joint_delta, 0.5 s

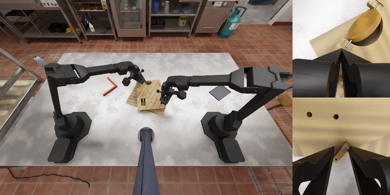R joints 63 14 107 1 59 -9, 232 -122 809, -1 1 -100, 95 -31 -1, 21. L joints 51 31 81 0 48 -1, 404 39 809, 21 -27 -94, -79 -61 0, 0. Head 0 60. Camera -93 0 1412, 50 0 -87, 0 -100 0

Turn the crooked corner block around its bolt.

R500500500500500496490 L500500500500500500501
